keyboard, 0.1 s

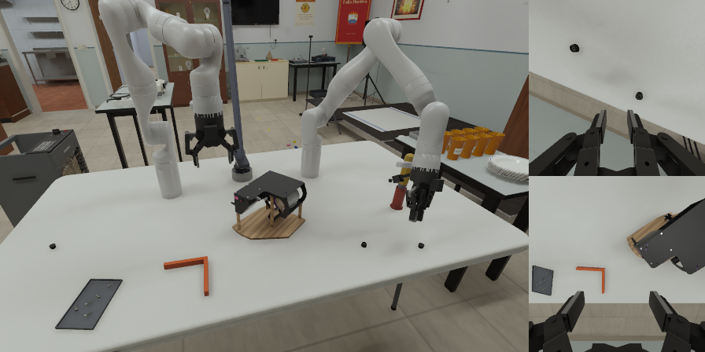R -149 336 696, 0 100 0, 97 0 25, 85. L 479 526 689, -11 92 -37, 83 29 47, 30. Camera 1410, -1 49 87, 100 1 0

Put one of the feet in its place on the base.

L> d3 f5 s2 k1 e4 l1 x1
